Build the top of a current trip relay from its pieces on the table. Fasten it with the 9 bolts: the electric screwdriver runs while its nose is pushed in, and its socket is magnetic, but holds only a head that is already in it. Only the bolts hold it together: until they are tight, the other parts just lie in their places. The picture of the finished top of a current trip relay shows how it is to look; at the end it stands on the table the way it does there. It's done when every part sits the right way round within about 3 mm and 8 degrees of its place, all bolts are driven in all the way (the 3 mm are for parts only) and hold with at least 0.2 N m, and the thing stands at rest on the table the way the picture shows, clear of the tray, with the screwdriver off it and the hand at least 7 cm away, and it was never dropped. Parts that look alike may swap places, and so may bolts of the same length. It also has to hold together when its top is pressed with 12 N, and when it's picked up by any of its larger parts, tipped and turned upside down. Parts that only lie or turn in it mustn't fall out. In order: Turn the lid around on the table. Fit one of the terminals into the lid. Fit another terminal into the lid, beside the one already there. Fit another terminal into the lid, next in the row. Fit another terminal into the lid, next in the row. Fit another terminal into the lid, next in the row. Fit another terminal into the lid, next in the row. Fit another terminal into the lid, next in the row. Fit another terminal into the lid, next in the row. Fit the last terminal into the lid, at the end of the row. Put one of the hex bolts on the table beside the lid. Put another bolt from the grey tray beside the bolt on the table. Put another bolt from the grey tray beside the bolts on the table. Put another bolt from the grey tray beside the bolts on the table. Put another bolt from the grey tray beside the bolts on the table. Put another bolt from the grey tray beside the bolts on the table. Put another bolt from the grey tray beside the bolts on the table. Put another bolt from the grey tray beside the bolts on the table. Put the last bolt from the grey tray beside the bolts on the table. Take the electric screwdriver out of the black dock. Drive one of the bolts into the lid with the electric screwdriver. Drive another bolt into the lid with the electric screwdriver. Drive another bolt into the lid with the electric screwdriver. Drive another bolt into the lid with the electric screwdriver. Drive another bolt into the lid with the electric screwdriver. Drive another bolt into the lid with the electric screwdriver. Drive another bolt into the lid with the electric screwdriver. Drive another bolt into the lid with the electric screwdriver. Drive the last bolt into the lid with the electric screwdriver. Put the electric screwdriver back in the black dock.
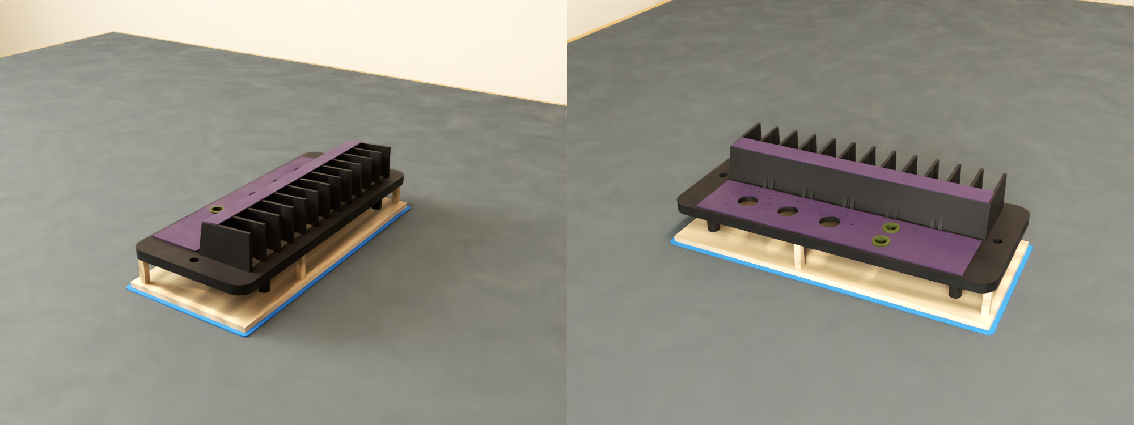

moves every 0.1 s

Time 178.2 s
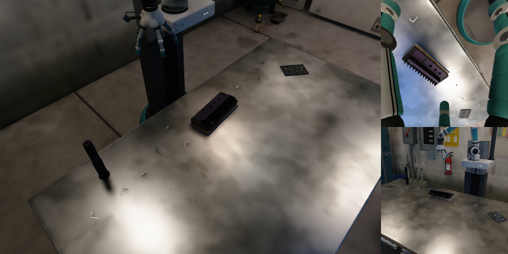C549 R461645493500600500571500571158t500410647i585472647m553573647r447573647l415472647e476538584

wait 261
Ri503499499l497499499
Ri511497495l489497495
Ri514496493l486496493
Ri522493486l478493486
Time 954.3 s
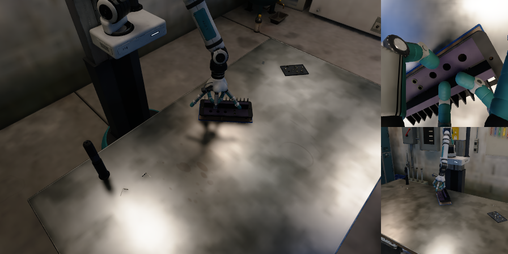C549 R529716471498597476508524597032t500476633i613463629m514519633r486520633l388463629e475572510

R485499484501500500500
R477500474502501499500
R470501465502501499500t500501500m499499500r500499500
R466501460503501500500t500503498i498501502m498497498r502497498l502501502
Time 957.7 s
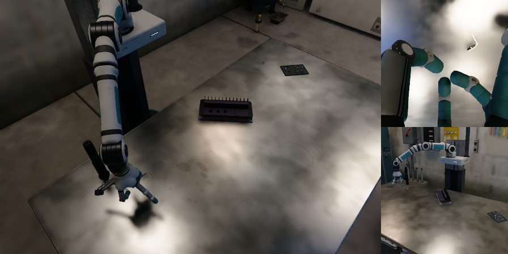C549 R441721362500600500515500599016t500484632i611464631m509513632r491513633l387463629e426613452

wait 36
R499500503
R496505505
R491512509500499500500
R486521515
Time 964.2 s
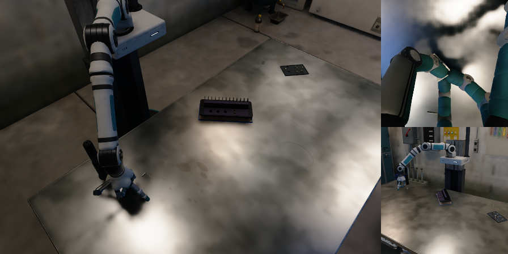C549 R431740371500600501512499599000t500493632i603466638m505506633r495506633l397467637e421615451

R499493502i497501502l506502504
R500490501i498501501m498498499l507502504
R500489501i497501502l507502504
R500492501i496501502l507502504
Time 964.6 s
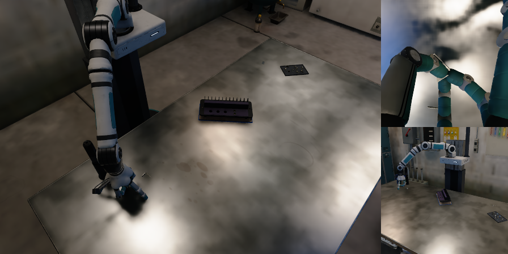C549 R431737372500600501512499599000t500493632i599468640m505506633r495507633l405469642e421612452

R500496501i496501502m497497497l506502503
hold
Ri497501502
Ri496501502
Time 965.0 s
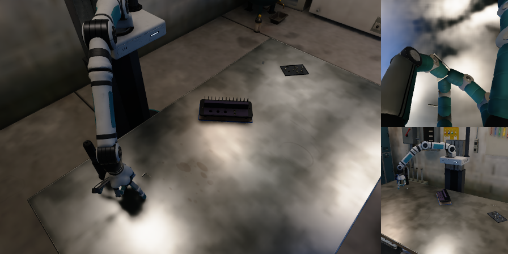C549 R431737371500600501512499599000t500493632i595469643m505506633r495506633l410471645e421612452

hold
Ri498501501
Ri498501501
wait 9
R500496501t500503498
R500489501t500502499i502500499r502497497l498500499
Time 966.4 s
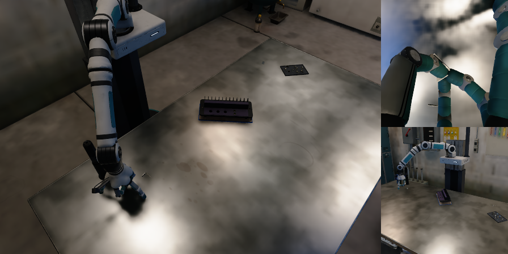C549 R431736371500600501512499599000t500493632i590471645m505506633r495506633l411471645e421611452

R500478501i503499498l496499498
R500466500i505498497m498498498r502497498l494498497
R500456500t500502499i505498497l494498497
R500449501i505498497r502498498l495498497
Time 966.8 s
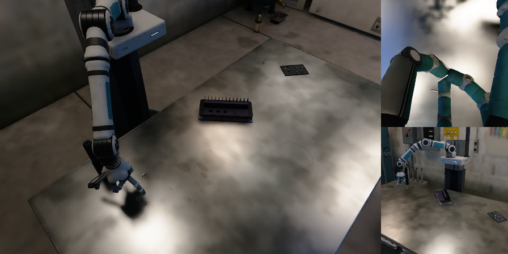C549 R431724371500600500512500599000t500493632i594469643m505506633r495506633l406469642e421602454

R500445501i505499497l496499498
R499445501i504499498l496499498
R498446501i503499498
R498446502i502499499l498499499
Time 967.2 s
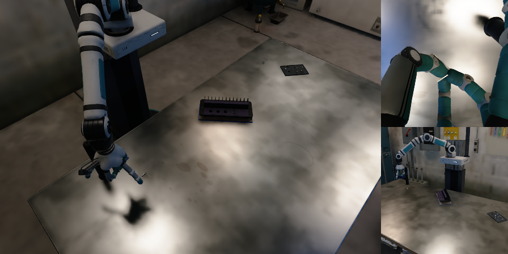C549 R430704371500600500512500599000t500493633i599468640m505506633r495506633l401468640e420588459

R499446503
R499446503i502500499
R500446504i501500499l499500499
R502447505
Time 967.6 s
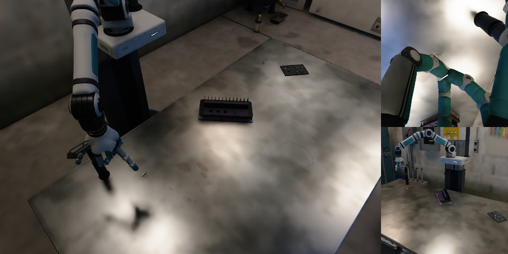C549 R430681372500600500512500599000t500493633i601467639m505506633r495506633l400467639e419576466

R508453508500505500500
R517465511500515500500
R526478516501526500500
R533489522501536500500
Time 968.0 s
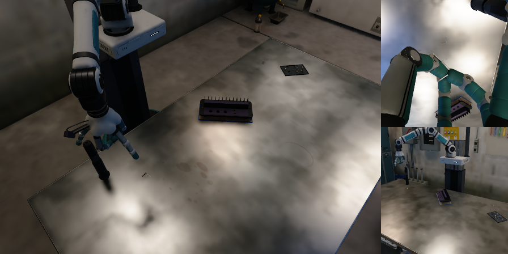C549 R436663376500600500532500595000t500493633i601467638m505506633r495506633l399467638e422568472

R539495528501542499500t500501499
R542497530501543499500
R543498531501543500500
R542498530501543500500t500502499
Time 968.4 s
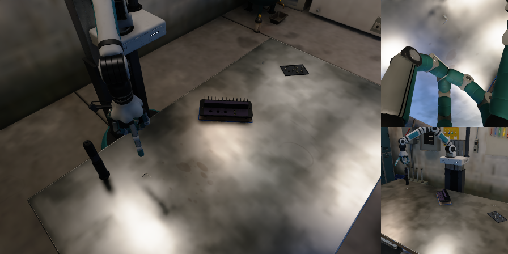C549 R454662388501600501581499558000t500493632i601467638m505506633r495506633l399467638e428562480

R542497530501543500500
R541498529502543500500
R541499528502543500500
R540499529502542500500
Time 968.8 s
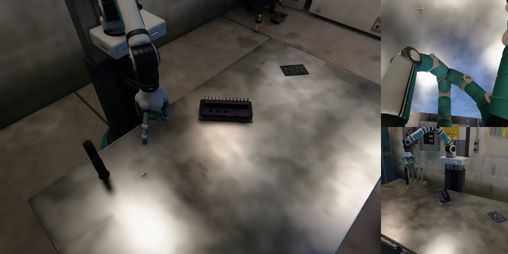C549 R469662399501600502600499506000t500493633i601467638m505506633r495506633l399467638e434558486

R539498529502542500500
R540498528502543500500
R540499527502543501500
R540499527502543501500
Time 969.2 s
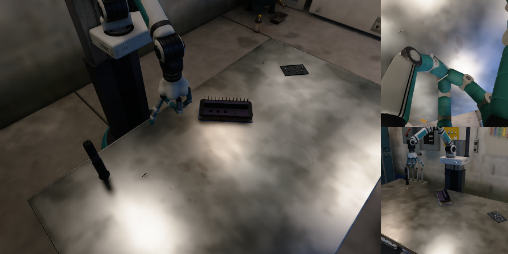C549 R486661412501600503585501447000t500493633i601467638m505506633r495506633l399467638e440557491

R539499528502543501500
R538500528502543501500
R539500527502543501500
R541499527501543501500
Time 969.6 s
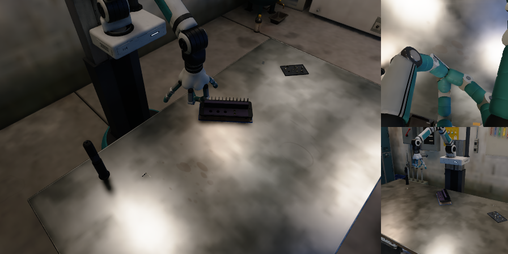C549 R505662425501600505529504404000t500493633i601467638m505506633r495506633l399467638e446557495

R542499529502542502500
R541499531502542502500
R540499530502543502500
R540499529502543502500
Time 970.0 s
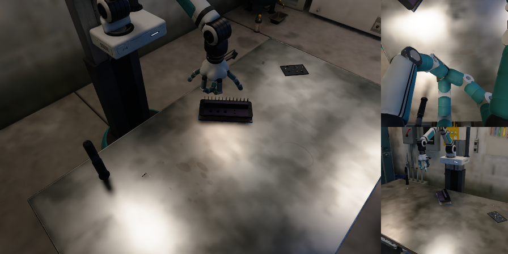C549 R523661438501600506467506406000t500493633i601467638m505506633r495506633l399467638e454559499

R540499528502543502500
R539498528502543502500
R538497528501543503500
R539497528501542503500
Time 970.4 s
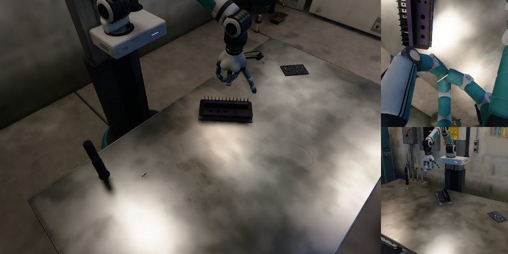C549 R540661450501600507418505444000t500493633i601467638m505506633r495506633l399467638e462563502

R540498528501542503500
R541500528502543503500
R538505526502542503500
R533512523501539503500
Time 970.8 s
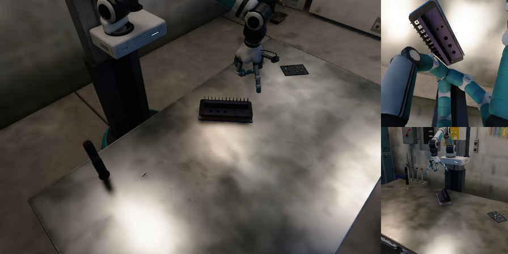C549 R558662462500600509400500502000t500493633i601467638m505506633r495506633l399467638e472570505

R524522518500530502500
R513534512500515501500
R504543505
R498549501
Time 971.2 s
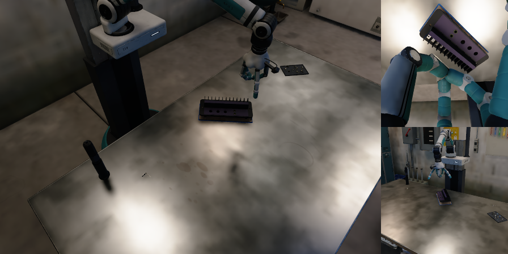C549 R565676468500600509404497529000t500493633i601467638m505506633r495506633l399467638e479579505

R497553501
R499555502
R501555502
R500555500
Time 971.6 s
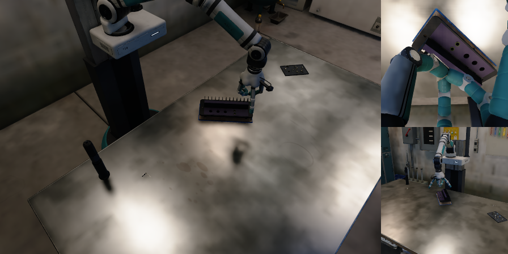C549 R565699469499600509404497529000t500493633i601467638m505506633r495506633l399467638e484589503

R499551499
R498546500
R499536501
R499525501
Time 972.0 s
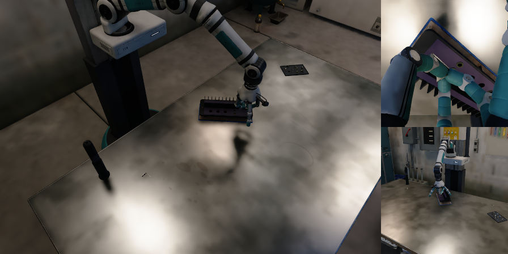C549 R565719469499600509404497529000t500493633i601467638m505506633r495506633l399467638e488602501

R500514501
hold
R499500500
hold
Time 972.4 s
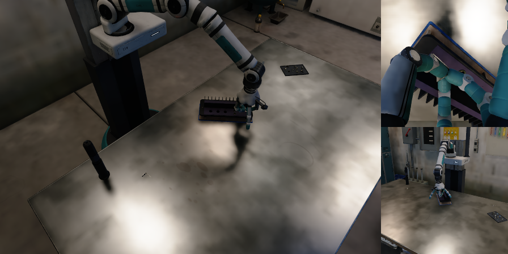C549 R566723469500600509404497529000t500493633i601467638m505506633r495506633l399467638e489604501

hold
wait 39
R499500500
R498505500500498499500
R498511499499496499500
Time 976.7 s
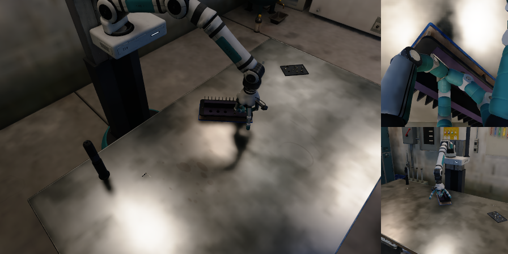C549 R566724469500600509404498528000t500493633i601467638m505506633r495506633l399467638e489605501

R498515497499495499500
R498516497499496499500
R498512498
R499506499500499499500
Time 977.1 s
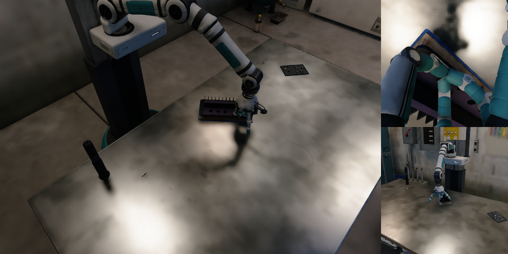C549 R565731468501600508403499523000t500493633i601467638m505506633r495506633l399467638e490609500

hold
Rm498499498
R498499500
hold
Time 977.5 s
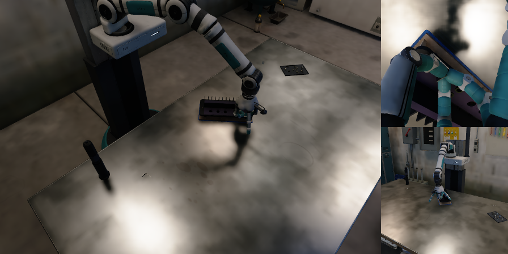C549 R565731468501600508402500522000t500493633i601467638m505506633r495506633l399467638e490610500

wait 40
Rt500501499m499499499r501499499
Rt500501500
Rt500499500m500501500r500501500
Rm501501500r499501500
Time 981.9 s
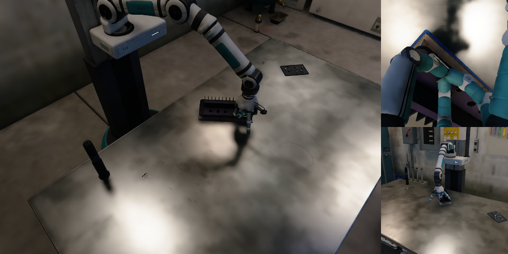C549 R565731467501600508402500522000t500492633i601467638m505506633r495506633l399467638e490610500

Rt500499500r499501500
Rt500498500m501501500r499501500
Rt500496500m502503500r498503500
Rt500496500m502503500r498503500
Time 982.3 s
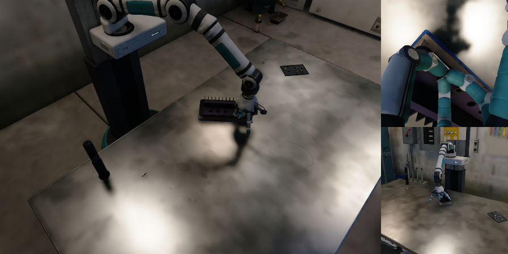C549 R565732468501600508402499522004t500490633i601467638m506507632r494508633l399467638e490610500

Ri502499499l498499499
hold
Rt500499500i502499498m501501500r499502500l498499498
Rt500495500i505498496m503504500r497504500l495498496
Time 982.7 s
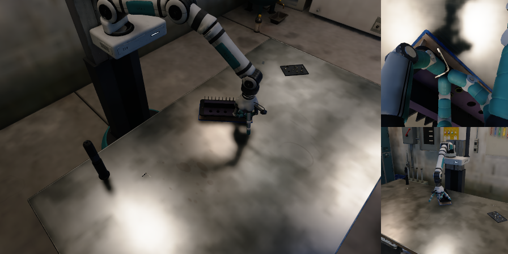C549 R565732468501600508402500522009t500487633i603467637m508510632r493510633l397467637e490610500

R498498500i507498494m502504500l493498494
Ri508498494l492498494
Ri506498495r499501500l494498495
hold
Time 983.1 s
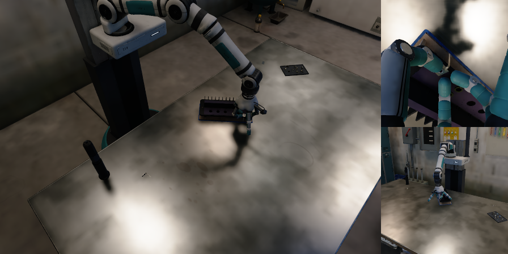C549 R565731467501600508402500522018t500483633i611464631m510513632r490514633l388464630e489610500

Rt500499499m501502500r499501499
Rt500496500m503504500r497504500
Ri501500499m503504500r497504500
Rl498499498
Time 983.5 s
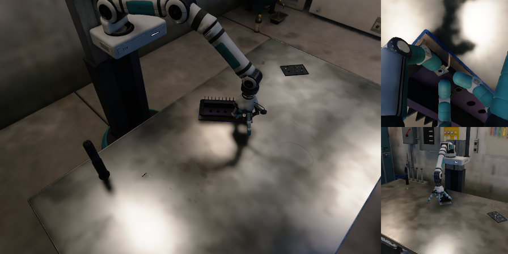C549 R565731467501600508402500522026t500479633i612464630m512517632r488517633l389464631e489610500

hold
hold
Rt500498500m501501500r499501500
Rt500496500m502503500r498503500
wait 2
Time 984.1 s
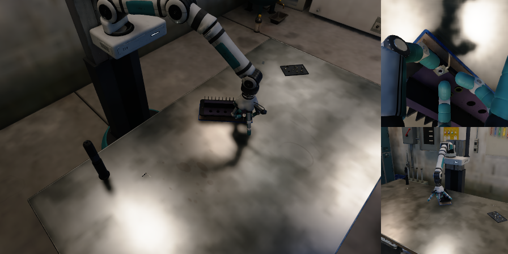C549 R565731467501600508402500522031t500476633i613464629m514519632r486519633l387463629e489610500

hold
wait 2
R498498500
R498497500
R499492499
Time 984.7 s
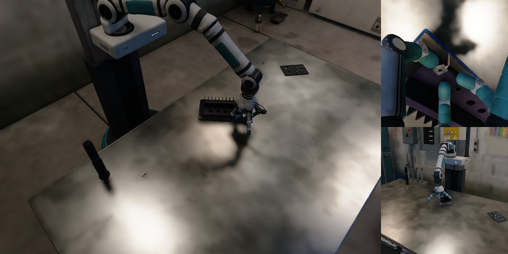C549 R565731467501600508402499522034t500475633i613464629m515520633r485521633l387463629e489609500

R499487498
R499481498
R499480499500495500500
R498485501500477499500
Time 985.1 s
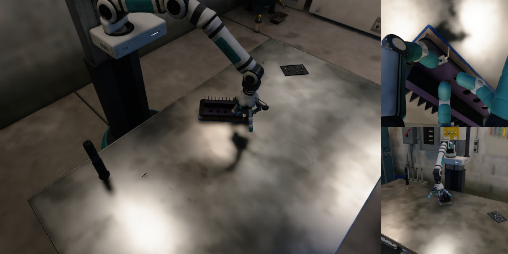C549 R565724467501600508401500515034t500475633i613464629m515520633r485521633l387463629e488605500

R498492501500458497500
R499496501500449496500
R499498500500448495500
R499499501500447495500
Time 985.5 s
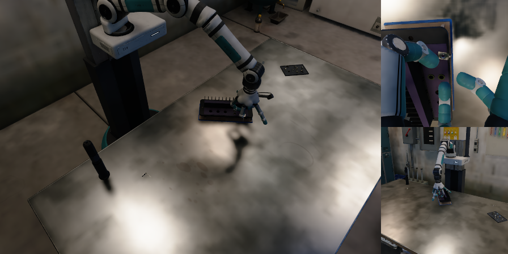C549 R565723467501600509417506445034t500475633i613464629m515520633r485521633l387463629e488604500

R498499500500447495500
R499498501499448495500
R498498500499448495500
R498498500500447495500
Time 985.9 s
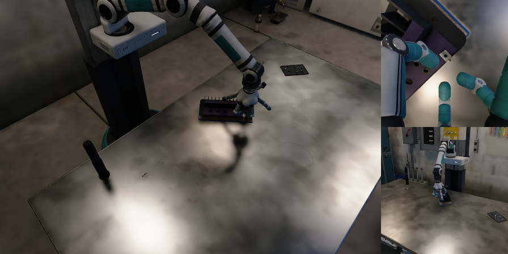C549 R565723468501600509480509403034t500475633i613464629m515520633r485521633l387463629e488603500

R498498500500448495500
R499498501500448495500
R499497501499448495500
R499498501499448494500
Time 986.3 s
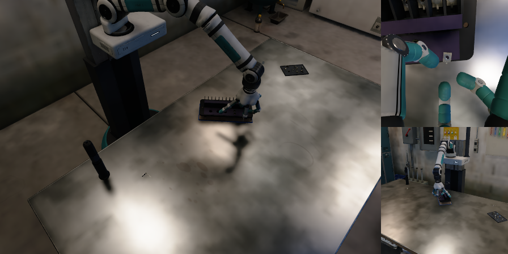C549 R565722468501600509554507416034t500475633i613464629m515520633r485521633l387463629e488603500

R499498500500447494500
R498498500500447495500
R498498500499448495500
R499499500499448494500
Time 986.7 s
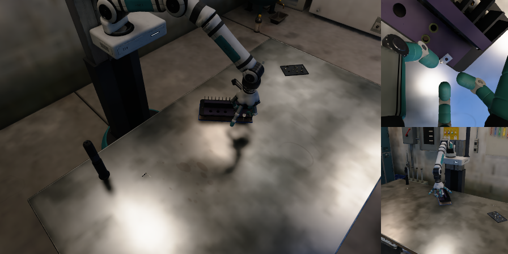C549 R565722468501599510598501478034t500475633i613464629m515520633r485521633l387463629e488603500

R499499500499448494500
R498499499499448494500
R498498500500448494500
R499498500500448494500
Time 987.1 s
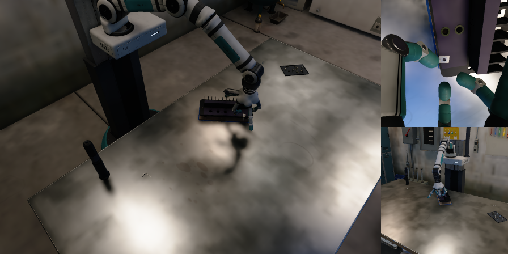C549 R565722468502599512585492552034t500475633i613464629m515520633r485521633l387463629e488603500

R499498500499449494500
R499499499499455494500
R499499499499462495500
R499499499499466496500
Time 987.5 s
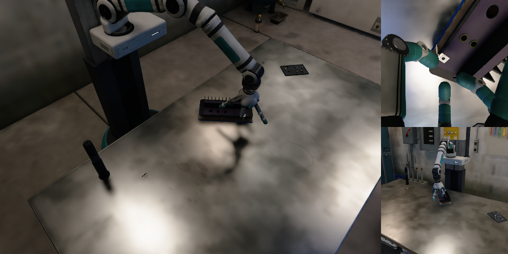C549 R565722467502599512537488592034t500475633i613464629m515520633r485521633l387463629e488603499

R500500500500469496500
R502503500500481497500
R504505500500493499500
R505505500
